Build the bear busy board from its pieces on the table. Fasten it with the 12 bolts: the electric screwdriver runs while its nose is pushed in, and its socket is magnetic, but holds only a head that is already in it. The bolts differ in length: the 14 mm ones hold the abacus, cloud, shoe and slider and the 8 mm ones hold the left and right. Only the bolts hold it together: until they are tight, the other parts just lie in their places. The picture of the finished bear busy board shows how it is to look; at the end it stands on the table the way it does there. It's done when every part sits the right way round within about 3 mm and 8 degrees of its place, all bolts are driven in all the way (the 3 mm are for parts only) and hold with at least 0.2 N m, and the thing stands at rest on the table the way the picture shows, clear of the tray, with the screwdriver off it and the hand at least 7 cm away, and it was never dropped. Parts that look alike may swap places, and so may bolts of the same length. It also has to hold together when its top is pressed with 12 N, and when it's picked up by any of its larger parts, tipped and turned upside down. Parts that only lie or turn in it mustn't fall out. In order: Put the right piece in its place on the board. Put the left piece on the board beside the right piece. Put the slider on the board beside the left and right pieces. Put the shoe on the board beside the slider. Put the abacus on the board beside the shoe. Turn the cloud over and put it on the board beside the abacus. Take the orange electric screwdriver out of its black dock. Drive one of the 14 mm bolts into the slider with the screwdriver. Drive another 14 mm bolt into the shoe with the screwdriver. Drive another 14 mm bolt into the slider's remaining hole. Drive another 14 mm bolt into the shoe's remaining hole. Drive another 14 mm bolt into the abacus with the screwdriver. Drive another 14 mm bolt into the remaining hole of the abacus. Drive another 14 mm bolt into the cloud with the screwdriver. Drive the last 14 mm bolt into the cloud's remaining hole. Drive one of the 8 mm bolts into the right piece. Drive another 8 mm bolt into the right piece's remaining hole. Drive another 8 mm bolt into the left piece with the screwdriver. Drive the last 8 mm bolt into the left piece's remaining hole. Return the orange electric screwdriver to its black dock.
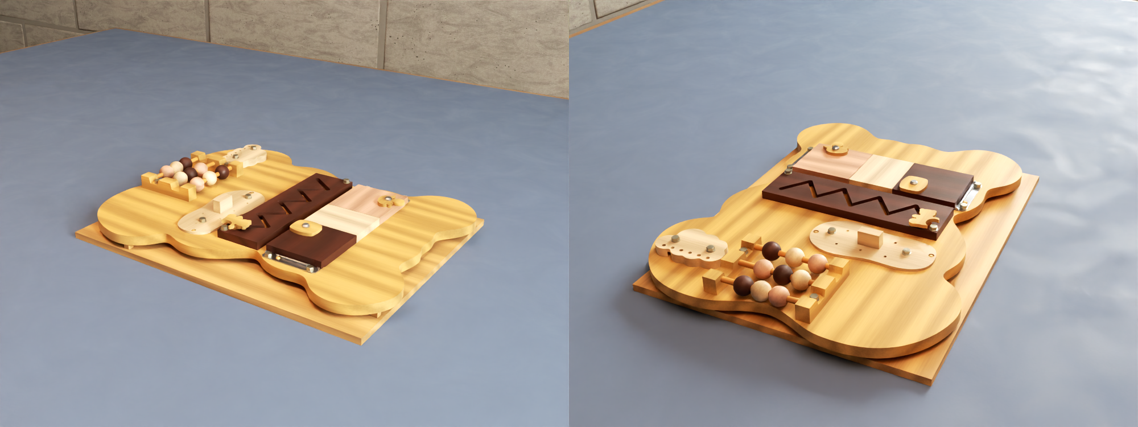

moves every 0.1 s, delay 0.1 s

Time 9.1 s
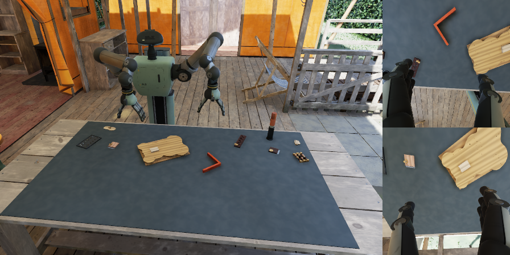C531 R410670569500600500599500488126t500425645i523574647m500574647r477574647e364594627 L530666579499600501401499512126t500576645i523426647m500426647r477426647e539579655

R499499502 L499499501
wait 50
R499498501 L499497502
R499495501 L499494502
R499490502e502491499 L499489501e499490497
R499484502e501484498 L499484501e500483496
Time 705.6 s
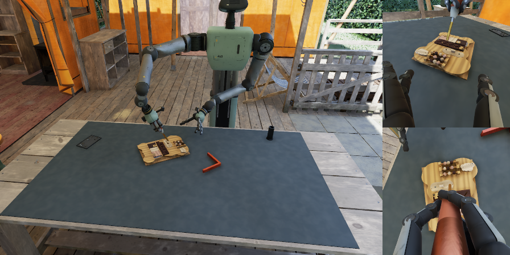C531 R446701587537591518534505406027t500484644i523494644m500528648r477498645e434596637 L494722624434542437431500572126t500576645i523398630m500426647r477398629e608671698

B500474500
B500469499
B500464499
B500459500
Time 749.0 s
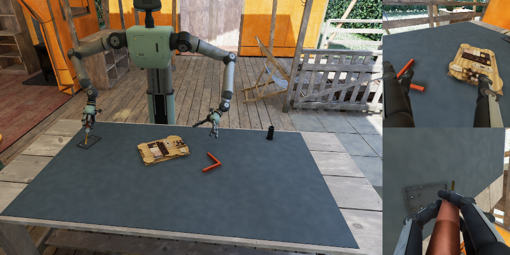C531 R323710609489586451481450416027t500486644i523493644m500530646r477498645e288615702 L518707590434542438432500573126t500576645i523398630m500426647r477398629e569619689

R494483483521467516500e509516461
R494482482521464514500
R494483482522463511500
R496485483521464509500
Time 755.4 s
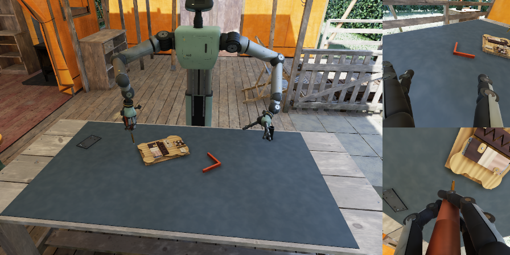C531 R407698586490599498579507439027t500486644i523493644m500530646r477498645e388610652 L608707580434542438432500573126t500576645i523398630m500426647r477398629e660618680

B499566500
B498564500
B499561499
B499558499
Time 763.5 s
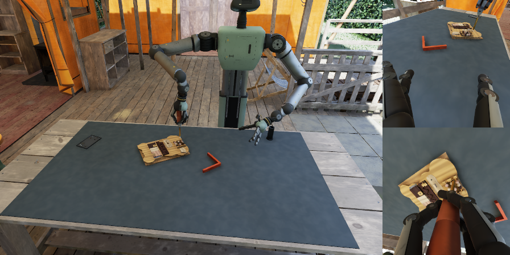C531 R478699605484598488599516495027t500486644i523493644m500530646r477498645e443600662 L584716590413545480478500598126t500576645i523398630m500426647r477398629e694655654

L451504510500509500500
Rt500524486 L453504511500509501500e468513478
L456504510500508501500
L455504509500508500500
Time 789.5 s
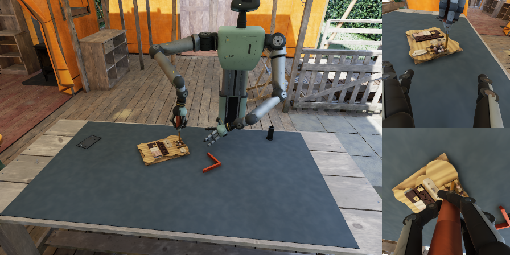C531 R477709606485598488599514495027t500486644i523493644m500530647r477498645e443598659 L525723601410542511513500599126t500576645i523398630m500426647r477398629e648664632

hold
Rr500499500
hold
hold
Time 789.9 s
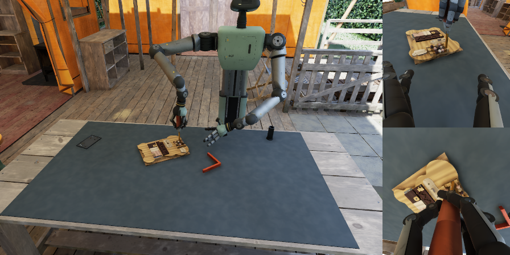C531 R477709606485598488599514495027t500486644i523493644m500530647r477498645e443598659 L525723601410542511513500599126t500576645i523398630m500426647r477398629e648664632

Rr500498499
hold
hold
hold
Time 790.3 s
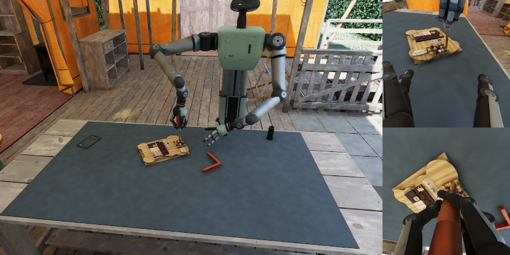C531 R477709606485598488599514495027t500486644i523493644m500530647r477498645e443598659 L525723601410542511513500599126t500576645i523398630m500426647r477398629e648664632

Re505573540
hold
R495503505t500526485i500492494m500471493r500490493
hold
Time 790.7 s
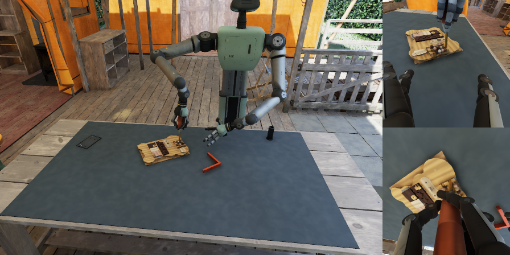C531 R479709605485598488599515497027t500485643i523491643m500529647r477497645e444611664 L525723601410542511513500599126t500576645i523398630m500426647r477398629e649665632

hold
Rt500525486i500497498m500469491r500493496
Ri500498499
hold
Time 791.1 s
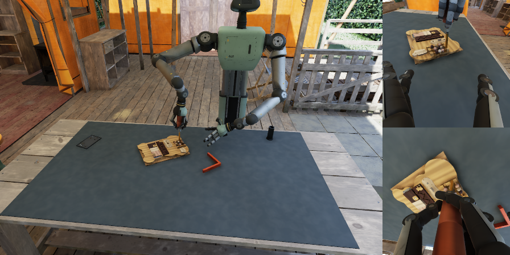C531 R477709605486598487599514495027t500486643i523489641m500531648r477496643e444615669 L525723601410542511513500599126t500576645i523398630m500426647r477398629e649665632

hold
hold
Ri500498499
hold
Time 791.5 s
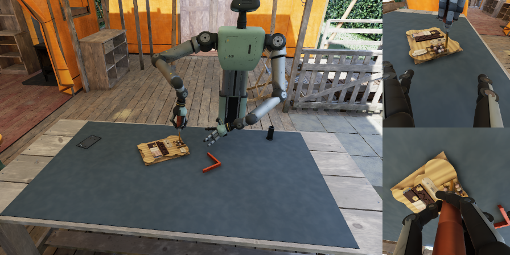C531 R477709605486598487599513495027t500486643i523489641m500531648r477496643e444615670 L525723601410542511513500599126t500576645i523398630m500426647r477398629e649665632

hold
Rm500468490
Rt500521489i500500501m500471493r500495498
Rt500516493i500503503m500475494r500498500
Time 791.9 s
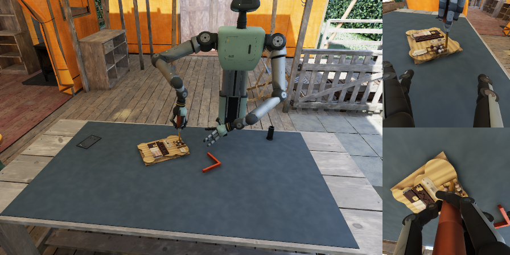C531 R477709605486598487599513495027t500486643i523490642m500531648r477497643e444615670 L525723601410542511513500599126t500576645i523398630m500426647r477398629e649665632

Rt500510496i500506503m500478495r500501501
R499503503502500501500t500506498i500506503m500480496r500502501
R498503503503500500500t500504498i500507503m500481496r500503501
R498503503504500499500t500503499i500507503m500482496r500503501
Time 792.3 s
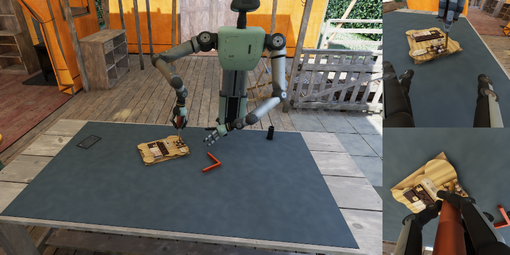C531 R477709605487599488599512495028t500485644i523492643m500531648r477499645e444615669 L525723601410542511513500599126t500576645i523398630m500426647r477398629e649665632

R499503503504500498500t500502499i500508503r500503501
R499503503505499497500t500501499m500483497r500504501
R500502503505499497500t500501500i500508504r500504502 L501499501
R501502503505500497500m500484498r500505502
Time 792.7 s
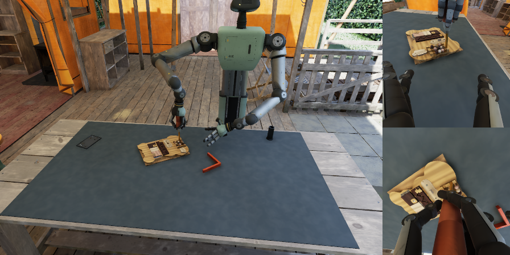C531 R476709605493599493600507496029t500484644i523493643m500530648r477498644e444615669 L525723601410542511513500599126t500576645i523398630m500426647r477398629e649665632

R501502503505500496500t500501500e502500492
R500503503505500496500m500486497
R500503502505500497500m500487497e502499492
R501503503i500504501
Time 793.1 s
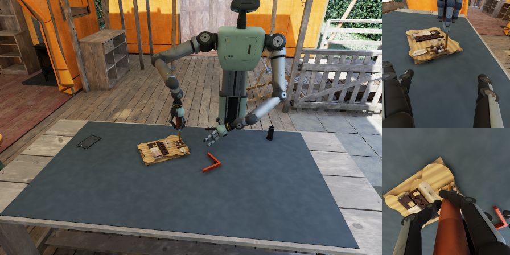C531 R476709605499600499600501496029t500483644i523495645m500529648r477499645e445614667 L525723601410542511513500599126t500576645i523398630m500426647r477398629e649665632

hold
hold
hold
Rm500488498
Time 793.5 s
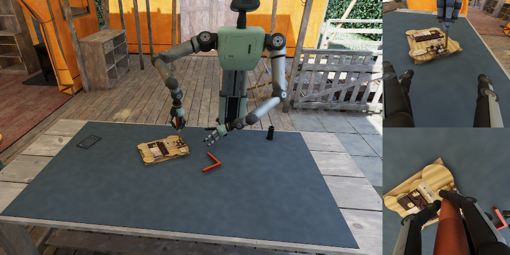C531 R476709605499600499600501496029t500483644i523495645m500529648r477500645e445614666 L525723601410542511513500599126t500576645i523398630m500426647r477398629e649665632

hold
hold
hold
hold
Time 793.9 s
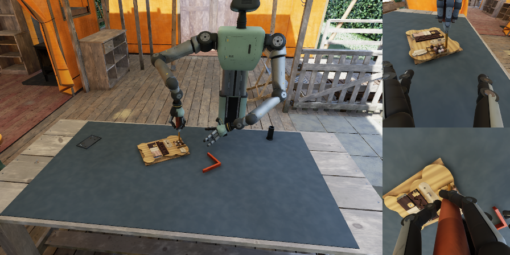C531 R476709605499600499600501496029t500482645i523495645m500529649r477500645e445614666 L525723601410542511513500599126t500576645i523398630m500426647r477398629e649665632

hold
hold
hold
hold
hold
Rt500502500
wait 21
R501501503t500510496i500498499m500485496r500501500
R501497503t500519491i500493496m500479494r500495498
R502497500504500501500t500529484i500488493m500473491r500490495e503498488
R505499495508500503500e510501471
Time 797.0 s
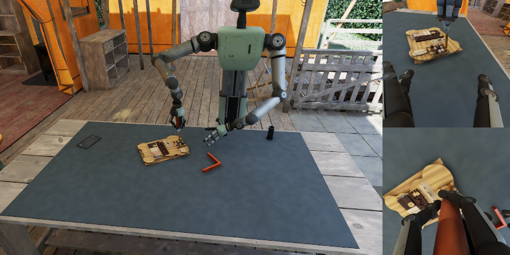C531 R476708605498600501600502496027t500484644i523493643m500528648r477498644e445613665 L525723601410542511513500599126t500576645i523398630m500426647r477398629e649665632

R509500491511499504500i500491495m500473491r500492496e516499456
R510501489513499505500i500492496r500494497e520489446
R510502488514500506500i500493496m500473491e526482440
R509503487516500506500e535480437
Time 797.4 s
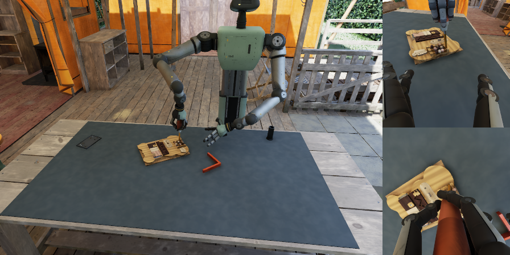C531 R479709600490598518599510497026t500484644i523492643m500528648r477497644e453609643 L525723601410542511513500599126t500576645i523398630m500426647r477398629e649665632

R508504487516500506500e543484439
R507504488514500505500r500495498e544490448
R505503491511500504500e539495461
R503499497506500502500i500494497
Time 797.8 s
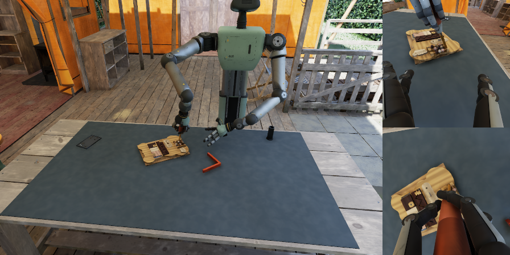C531 R481710594482591538598519500026t500484644i523491642m500528648r477497644e470603622 L525723601410542511513500599126t500576645i523398630m500426647r477398629e649665632

R501494501e509493491
R500485503i500495497e503485495
R501477502m500472490e501480496 Le497499497
R502475500500500500500e500478496
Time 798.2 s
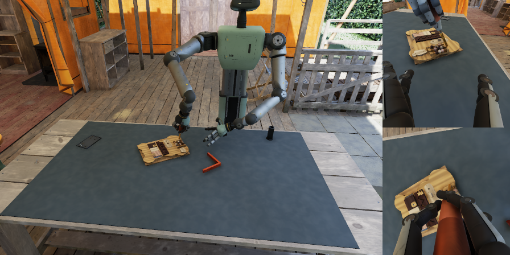C531 R481705594482590539598519501026t500484644i523491642m500528648r477497644e470597620 L525723601410542511513500599126t500576645i523398630m500426647r477398629e648664632

R502478500i500496498e501481497
R501485500 Le498499498
hold
hold
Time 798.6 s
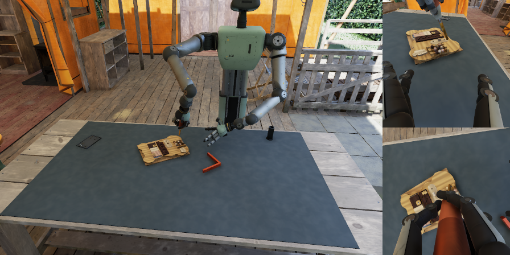C531 R481700594482590539598519501026t500485644i523491642m500528648r477497644e470592620 L525723601410542511513500599126t500576645i523398630m500426647r477398629e649665632

hold
Rr500495498
Ri500496498m500471490
hold
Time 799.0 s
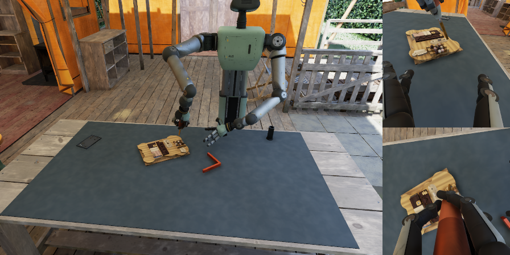C531 R481700594482590539598519501026t500485644i523491642m500528648r477497644e470592620 L525723601410542511513500599126t500576645i523398630m500426647r477398629e649665632

hold
hold
hold
hold
hold
Ri500497499
hold
Rr500496498
Ri500496498
hold
hold
Rm500471489
hold
hold
hold
hold
hold
hold
Rm500470489
hold
hold
Ri500497498r500497499
hold
hold
hold
Rr500496498
Ri500497499
hold
hold
Rr500497499
hold
hold
hold
Rm500470488
hold
hold
hold
hold
hold
hold
hold
hold
hold
hold
hold
Rm500469488
hold
hold
hold
Rr500497499
hold
hold
hold
Ri500497499
hold
hold
Ri500497498
hold
hold
hold
hold
hold
hold
hold
Ri500498499
hold
hold
hold
hold
hold
Rm500469487
hold
Rr500498499
hold
hold
hold
hold
hold
hold
hold
hold
Rm500468487
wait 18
Ri500498499
hold
hold
hold
hold
Rt500526486
hold
hold
Rr500498500
hold
hold
Rr500498499
hold
hold
hold
hold
hold
hold
Ri500499500
hold
hold
Ri500498499
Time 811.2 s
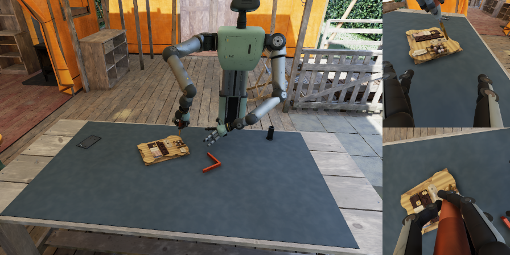C531 R481700594482590539598519501026t500485644i523493644m500529648r477498645e470592620 L525723601410542511513500599126t500576645i523398630m500426647r477398629e649665632

hold
hold
hold
hold
Rt500525486
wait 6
B500497500
B500492500
B500485501
B501479501
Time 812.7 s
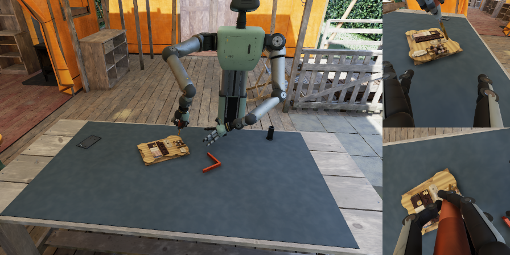C531 R478699594482590539598520501026t500485644i523493644m500529648r477498645e466592620 L523723601410542511512500599126t500576645i523398630m500426647r477398629e646665633

B501473501
B501467500
B501462501
Ri500497499 B501457501
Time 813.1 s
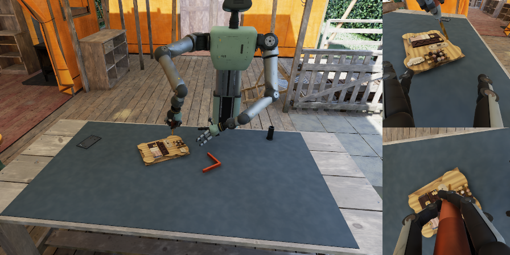C531 R464699595482590539598520501026t500485644i523493644m500529648r477498645e452592621 L508723602410542511512500599126t500576645i523398630m500426647r477398629e632665634

B501452501
B501448501
B501444502
B501441502
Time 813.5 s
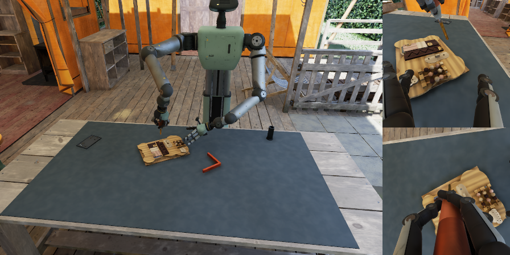C531 R442699597482590539598519501026t500485644i523493644m500529648r477498645e430592623 L486723604410542511512500599126t500576645i523398630m500426647r477398629e609665637

Ri500497498 B501438502
B502436501
B502435502
Ri500498499 B502433502
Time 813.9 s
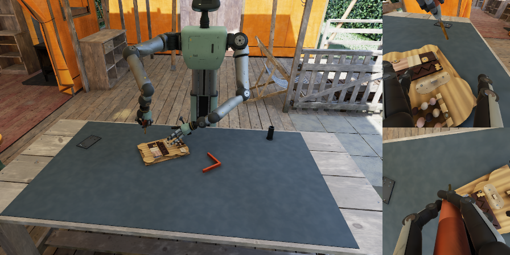C531 R414699599481590539598519502026t500485644i523492644m500529648r477498645e402592625 L458723606410542510511500599126t500576645i523398630m500426647r477398629e581665639

B501433502
B501433501
B502433502
B502435502
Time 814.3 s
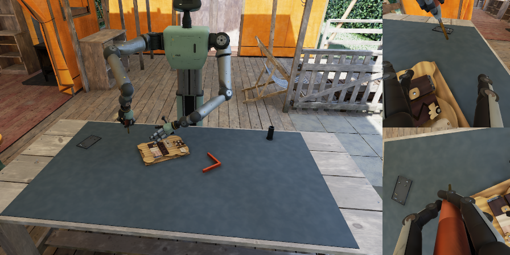C531 R385700601481590539598519502026t500485644i523493644m500529648r477498645e373592627 L429723609410542510511500599126t500576645i523398630m500426647r477398629e552665642

B501437502
B501440501
B501443501
B501447501
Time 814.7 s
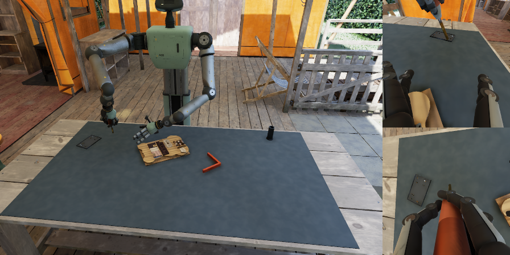C531 R358700603481590539598519503026t500485644i523493644m500529648r477498645e347592629 L402723610410542509510500599126t500576645i523398630m500426647r477398629e526665645

B501451502
B501455501
B501460501
B501465501
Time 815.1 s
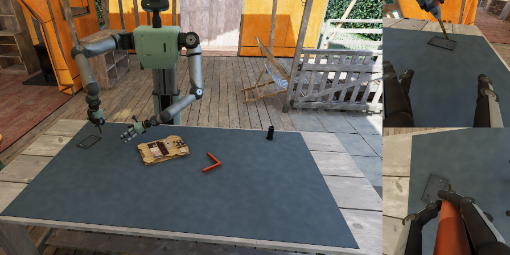C531 R338700604481590539598519503026t500485644i523493644m500529648r477498645e327592630 L383723612410542509510500600126t500576645i523398630m500426647r477398629e506665647

Rt500525487 B501471501
B501477501
B501483501
B500490500
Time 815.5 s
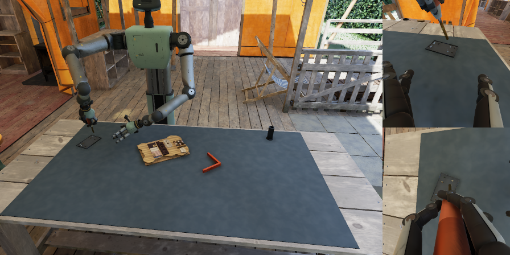C531 R328700604481590539598519504026t500485644i523493644m500529648r477498645e316592630 L372723612410542509510500600126t500576645i523398630m500426647r477398629e495665648

hold
hold
hold
hold
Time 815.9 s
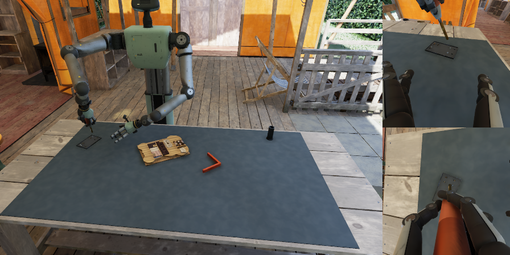C531 R328699605481590539598519504026t500485644i523493644m500529648r477498645e315592630 L372723612410542509510500600126t500576645i523398630m500426647r477398629e494665648

hold
hold
hold
hold
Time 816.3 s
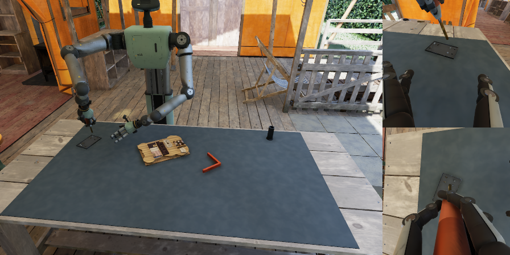C531 R327700605481590539598519503026t500485644i523493644m500529648r477498645e315592630 L371723612410542509510500600126t500576645i523398630m500426647r477398629e494665648

hold
hold
hold
hold
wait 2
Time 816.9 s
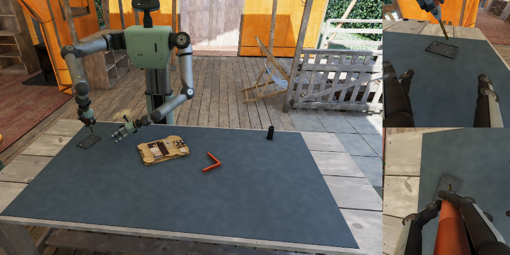C531 R327700605481590539598519504026t500485644i523493644m500529648r477498645e315592630 L371723612410542509510500600126t500576645i523398630m500426647r477398629e494665648

R501498501499501500500
R500498501498504501500e501496499
R499498500496509503500e501491499 Le498499498
R496498498493517505500e497488501
R494498497490525506500r500499500 Le500502499
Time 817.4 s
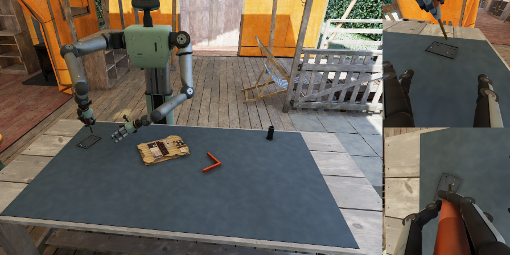C531 R327700604482591537597522492026t500485644i523493644m500529648r477498645e314589631 L371723613410542509510500600126t500576645i523398630m500426647r477398629e495666648

R491497494486534507500
R489499494484540508500
R488501496485543507500r500498499
R489499495485544506500
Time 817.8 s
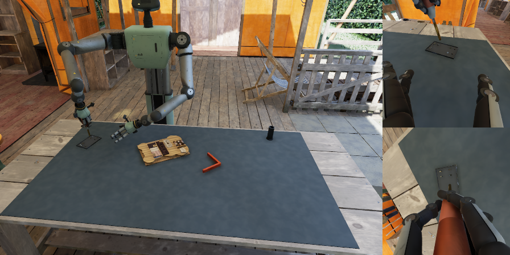C531 R322700601488596525576525440026t500485644i523493644m500529648r477499646e305589639 L371723613410542509510500600126t500576645i523398630m500426647r477398629e494665648

R490500495485544504500
R491501495486542502500
R492504495489537501500
R493507497492529500500
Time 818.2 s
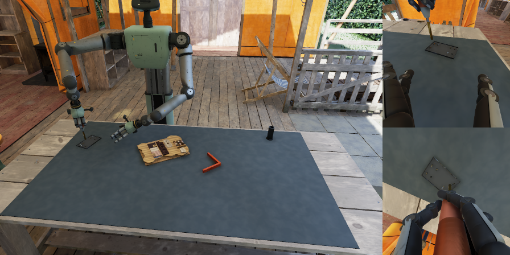C531 R317702598494599510521511403026t500485644i523493644m500529648r477498645e297592650 L371723613410542509510500600126t500576645i523398630m500426647r477398629e494665648

R496509498494520500500
R498509499496512500500
R499507501498506500500
R500504501
